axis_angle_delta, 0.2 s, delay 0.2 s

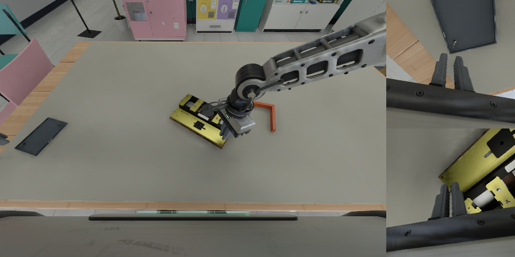R 350 -105 57, -5 9 -99, 91 42 -1, 6. L 329 628 63, 4 11 -99, -73 -67 -10, 13. Base. Head 0 57. Camera 110 0 464, 54 0 -84, 0 -100 0

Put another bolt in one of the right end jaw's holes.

right position: 0.0 0.0 -0.2; rotation: 0.54 -0.16 -0.82 0.2; gripper: 0.0
left position: 0.0 0.0 0.0; rotation: 0.47 0.18 -0.86 0.1
base: 0.0 0.0 0.0
